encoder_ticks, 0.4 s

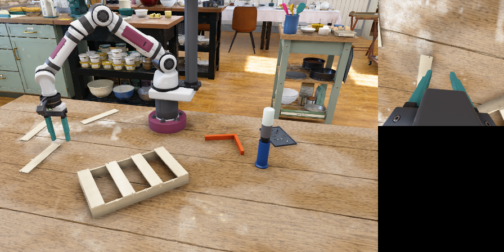R joints 49 44 92 -13 51 110, 297 -332 819, 0 1 -100, -13 99 1, 46. Camera 1113 360 1376, -86 -20 -47, -23 97 0
2600,2552,3095,1902,2627,3296,46

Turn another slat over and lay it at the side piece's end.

2670,2640,3007,1896,2627,3313,46
